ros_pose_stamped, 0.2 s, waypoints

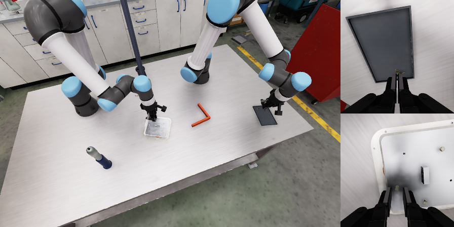R 325 -15 45, 6 7 -100, 82 -58 1, 20. L 507 642 70, -23 8 -97, -41 -91 2, 2. Camera 871 -69 829, -56 16 -81, 33 94 -4
right_pose: {position: {x: 0.3253, y: -0.0150, z: 0.0448}, orientation: {x: -0.887, y: -0.460, z: -0.045, w: 0.018}}
right_gripper: {position: 0.0195}
left_pose: {position: {x: 0.5073, y: 0.6422, z: 0.0702}, orientation: {x: -0.970, y: 0.209, z: 0.123, w: 0.015}}
left_gripper: {position: 0.0016}

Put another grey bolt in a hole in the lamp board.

right_pose: {position: {x: 0.3337, y: -0.0107, z: 0.0668}, orientation: {x: -0.887, y: -0.460, z: -0.045, w: 0.018}}
right_gripper: {position: 0.0208}
left_pose: {position: {x: 0.5083, y: 0.6025, z: 0.0741}, orientation: {x: -0.959, y: 0.251, z: 0.127, w: -0.021}}
left_gripper: {position: 0.0000}
